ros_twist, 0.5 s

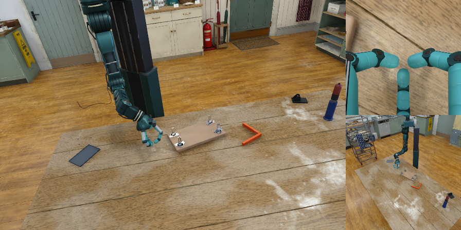R 251 363 74, 18 39 -90, 72 -68 -15, 15, tips 0 -16 136, 14 8 136, -13 8 137. Base. Camera 907 1019 870, -66 -50 -56, -54 83 -11

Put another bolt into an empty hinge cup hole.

twist: {linear: {x: 0.149, y: -0.170, z: -0.015}, angular: {x: -0.21, y: -0.68, z: 0.57}}
gripper: {position: 0.015}
thumb: {thumb_x: 0.000, thumb_y: 0.000, thumb_z: 0.000}
index: {index_x: 0.000, index_y: 0.000, index_z: 0.000}
middle: {middle_x: 0.000, middle_y: 0.000, middle_z: 0.000}
cmd_vel: {linear: {x: 0.000, y: 0.000}, angular: {z: 0.000}}
